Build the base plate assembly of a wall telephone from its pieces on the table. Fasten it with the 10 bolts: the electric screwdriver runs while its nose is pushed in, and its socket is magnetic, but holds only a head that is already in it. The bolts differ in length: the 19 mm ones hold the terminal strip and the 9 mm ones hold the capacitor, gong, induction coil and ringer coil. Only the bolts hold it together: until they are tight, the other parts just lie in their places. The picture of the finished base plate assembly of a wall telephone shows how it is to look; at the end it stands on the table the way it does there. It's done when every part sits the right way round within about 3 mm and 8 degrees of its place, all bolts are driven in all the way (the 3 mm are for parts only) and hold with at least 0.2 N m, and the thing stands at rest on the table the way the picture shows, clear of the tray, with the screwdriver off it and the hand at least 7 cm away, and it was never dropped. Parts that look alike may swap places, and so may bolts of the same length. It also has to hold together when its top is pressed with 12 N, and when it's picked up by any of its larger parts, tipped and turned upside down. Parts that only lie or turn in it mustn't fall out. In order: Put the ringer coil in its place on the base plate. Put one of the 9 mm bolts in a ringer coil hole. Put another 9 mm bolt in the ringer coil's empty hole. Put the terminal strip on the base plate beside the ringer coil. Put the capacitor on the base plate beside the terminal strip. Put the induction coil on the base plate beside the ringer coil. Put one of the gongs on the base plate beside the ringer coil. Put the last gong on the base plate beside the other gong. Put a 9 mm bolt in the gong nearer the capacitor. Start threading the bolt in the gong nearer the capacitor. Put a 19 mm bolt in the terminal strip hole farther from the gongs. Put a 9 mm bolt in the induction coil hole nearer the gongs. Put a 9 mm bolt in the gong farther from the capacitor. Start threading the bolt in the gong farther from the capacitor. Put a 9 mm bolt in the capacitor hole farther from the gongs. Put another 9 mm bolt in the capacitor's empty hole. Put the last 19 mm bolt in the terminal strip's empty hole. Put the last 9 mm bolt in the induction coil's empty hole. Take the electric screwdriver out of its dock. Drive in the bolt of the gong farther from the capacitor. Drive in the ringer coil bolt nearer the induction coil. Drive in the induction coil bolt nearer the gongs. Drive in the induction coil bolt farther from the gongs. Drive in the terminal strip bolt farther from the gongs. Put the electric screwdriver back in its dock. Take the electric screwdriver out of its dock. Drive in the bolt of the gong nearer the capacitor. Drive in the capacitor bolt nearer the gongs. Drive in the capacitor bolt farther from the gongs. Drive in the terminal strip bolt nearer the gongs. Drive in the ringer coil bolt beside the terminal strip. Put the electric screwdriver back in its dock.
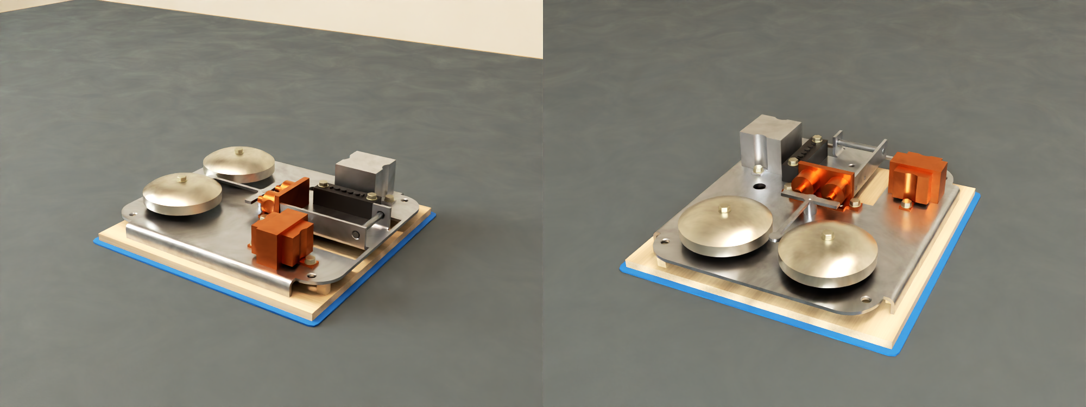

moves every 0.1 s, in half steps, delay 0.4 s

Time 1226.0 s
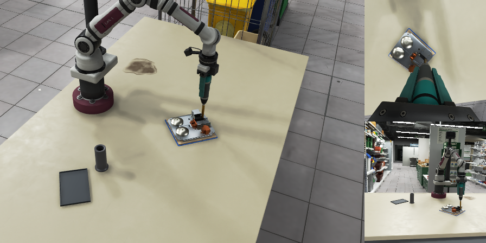C540 R538730567501600504554496584033

hold
hold
hold
hold
hold
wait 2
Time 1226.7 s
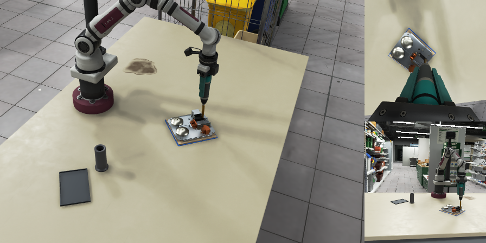C540 R538730567501600504554496584033

hold
hold
hold
hold
hold
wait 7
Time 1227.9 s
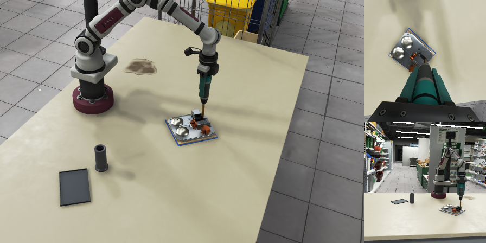C540 R538730567501600504554496584033

hold
hold
hold
hold
hold
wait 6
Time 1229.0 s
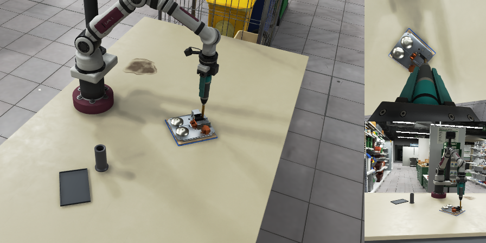C540 R538730567500600504554496584033

hold
hold
hold
hold
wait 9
R503502503509500496500
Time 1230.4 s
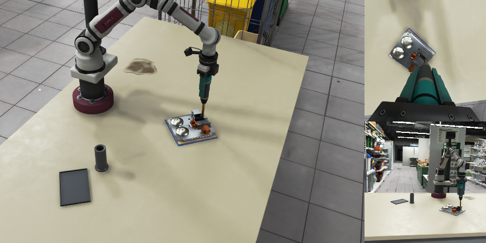C540 R538730567500600504554496584033

R503502503505500498500
hold
R502502504504500498500
R502500504502500499500
R503502503502500499500
R503502503500500500500
R502500504498500501500
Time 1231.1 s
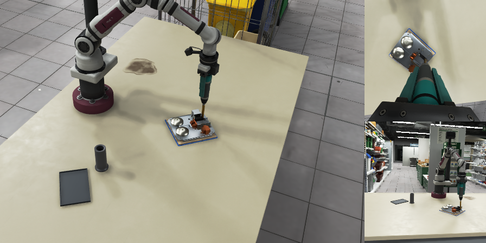C540 R538730567500600503554497584033

hold
hold
hold
hold
hold
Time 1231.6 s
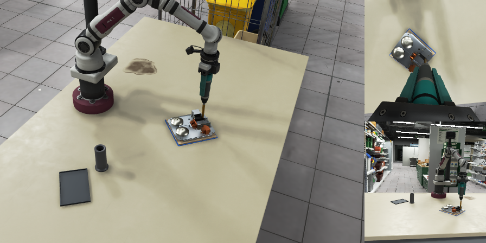C540 R539730568499600501554500584033

hold
hold
hold
hold
hold
hold
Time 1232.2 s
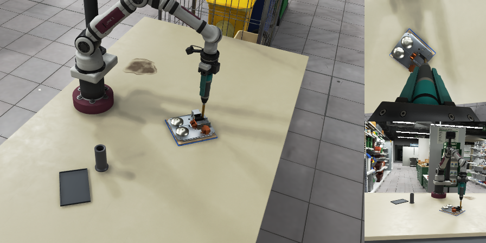C540 R539730568499600501554500584033

hold
hold
hold
hold
hold
hold
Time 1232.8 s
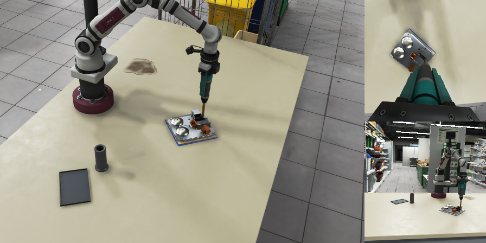C540 R539730568499600501554500584033

hold
hold
R500504500503500501500
hold
R500504500
R500504500504500500500
hold
R501504502
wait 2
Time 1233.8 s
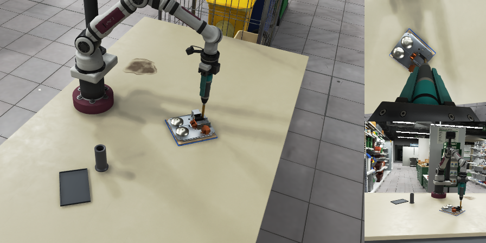C540 R539730568498600502554499584033

hold
hold
hold
hold
hold
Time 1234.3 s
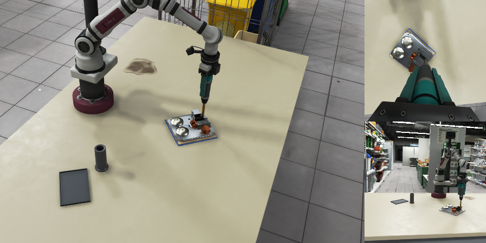C540 R539730568498600502554499584033

hold
hold
hold
hold
hold
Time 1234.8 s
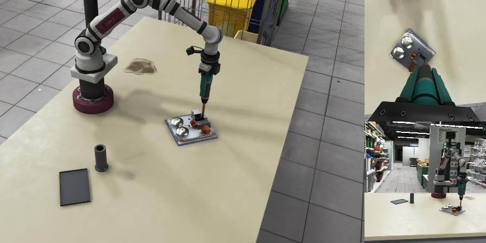C540 R539730568498600502554499584033

hold
hold
hold
hold
hold
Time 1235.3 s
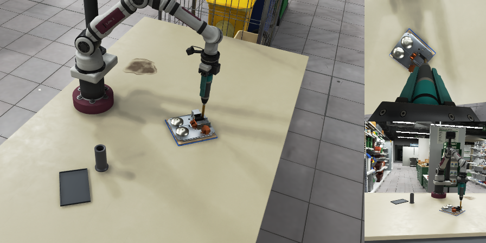C540 R539730568498600502554499584033

hold
hold
hold
hold
hold
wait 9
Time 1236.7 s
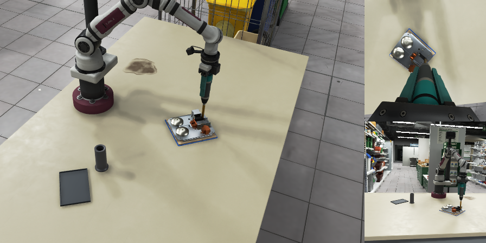C540 R539730568498600502554499584033

hold
hold
hold
hold
hold
hold
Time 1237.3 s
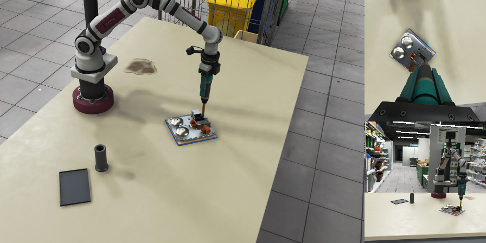C540 R539730568498600502554499584033

hold
hold
hold
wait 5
R501500502
hold
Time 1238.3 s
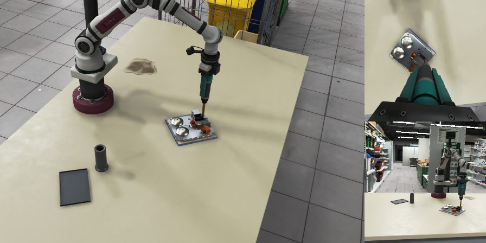C540 R539730568498600502554499584033

R499500503
hold
R501498502
hold
hold
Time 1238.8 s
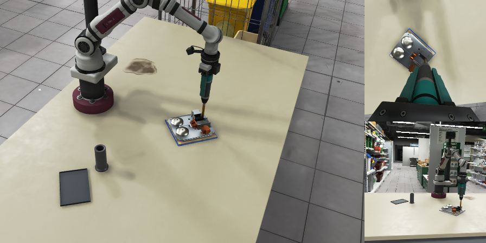C540 R539730568498600502554499584033

hold
hold
hold
hold
hold
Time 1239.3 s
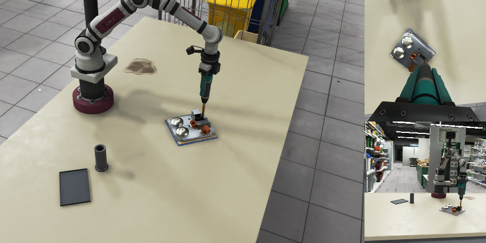C540 R539730568498600502554499584033

hold
hold
hold
hold
hold
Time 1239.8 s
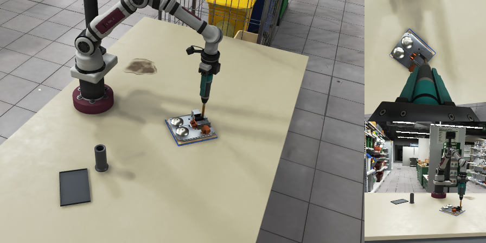C540 R539730568498600502554499584033

hold
hold
R501496502
hold
R499494503
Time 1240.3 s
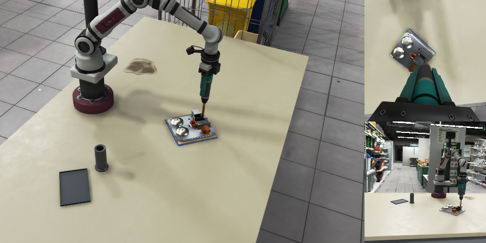C540 R539730568498600502554499584033

hold
hold
R501494502
hold
hold
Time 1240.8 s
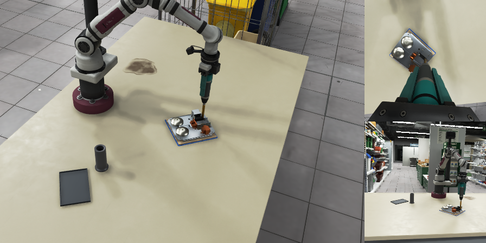C540 R539730568498600502554499584033

hold
hold
hold
hold
hold
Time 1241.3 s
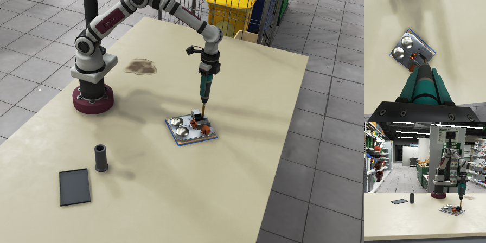C540 R539730568498600502554500584033

hold
hold
hold
hold
hold
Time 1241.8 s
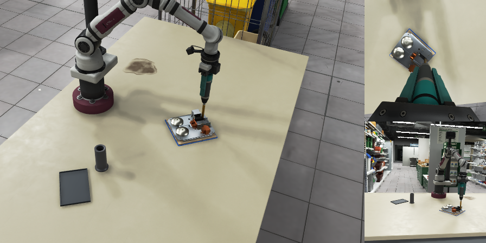C540 R539730568498600502554500584033

hold
hold
R501492502
hold
R501490502
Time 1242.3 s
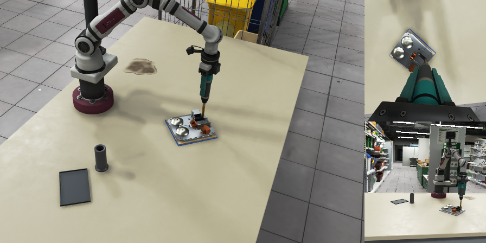C540 R539730568498600502554500584033

hold
hold
hold
hold
hold
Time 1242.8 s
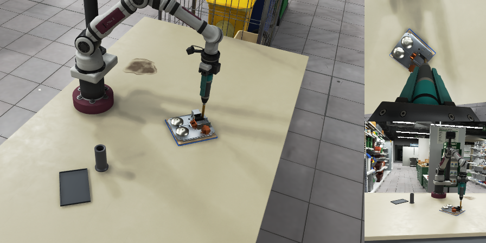C540 R539730568498600502554500584033

R501492502
hold
hold
hold
hold
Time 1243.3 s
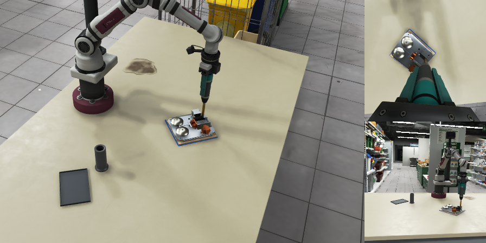C540 R539729568498600502554500584033

hold
hold
hold
hold
hold
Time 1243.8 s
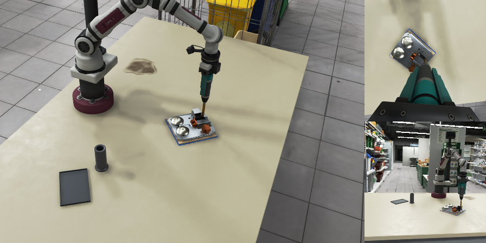C540 R539729568498600503554498584033

hold
hold
hold
hold
hold
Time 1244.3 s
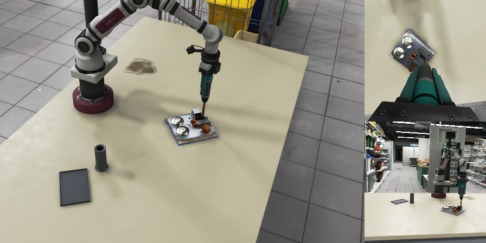C540 R539729568498600503554498584033

hold
hold
hold
hold
hold
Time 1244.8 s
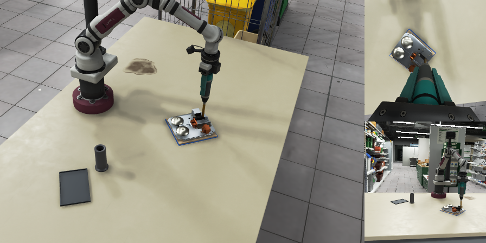C540 R539729568498600503554498584033

hold
hold
hold
hold
hold
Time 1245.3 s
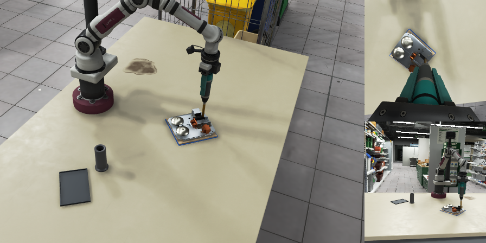C540 R539729568498600503554498584033

hold
hold
hold
hold
hold
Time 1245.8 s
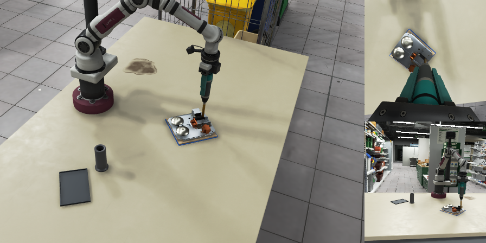C540 R539729568498600503554498584033

hold
hold
hold
hold
hold
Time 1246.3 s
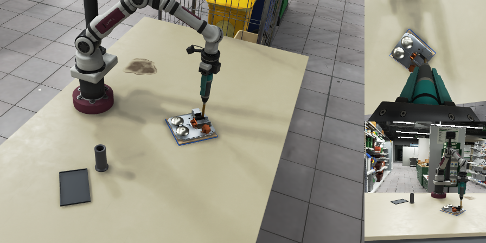C540 R539729568498600503554498584033

hold
hold
hold
hold
hold
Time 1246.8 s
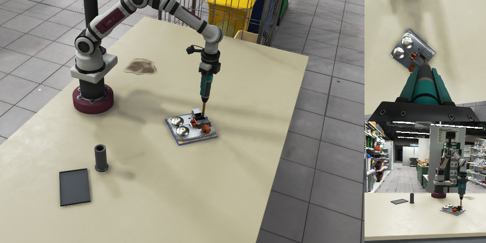C540 R539729568498600503554498584033

hold
hold
hold
hold
hold
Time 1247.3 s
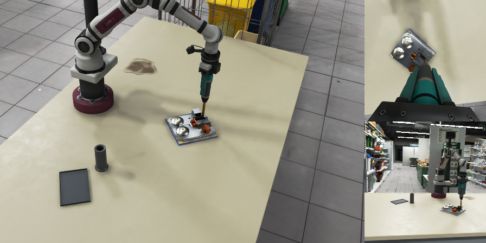C540 R539729568498600503554498584033

hold
R499496498
R499498498
hold
R497498499
